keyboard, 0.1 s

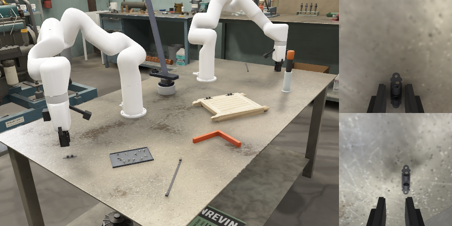R -403 523 1015, 0 100 0, 20 0 -98, 22. L 712 568 2051, 0 100 0, -10 0 100, 22. Camera 596, -1 39 92, 100 3 0

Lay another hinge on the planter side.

L> x22
